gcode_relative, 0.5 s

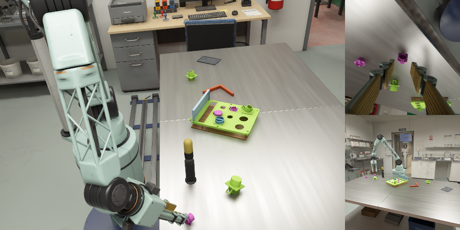R -175 -496 860, 57 -16 -80, 28 96 0, 47. Base. Camera -683 -901 1708, 66 49 -57, 54 -84 -9

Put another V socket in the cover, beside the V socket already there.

G91 G1 X11.5 Y-4.7 Z-37.1 A0.0 B0.4 C0.1 S46.9
